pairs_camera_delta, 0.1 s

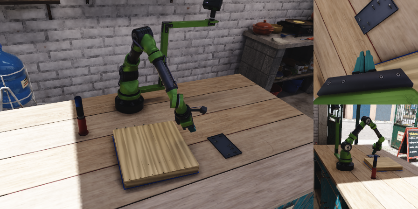R 167 112 1062, 40 58 71, 6 76 -65, 6. Camera 751, 5 -84 -55

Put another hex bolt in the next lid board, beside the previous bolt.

position x=-51 y=-11 z=+11 rotation rx=+0.0 ry=-2.1 rz=+13.3 grip=-6
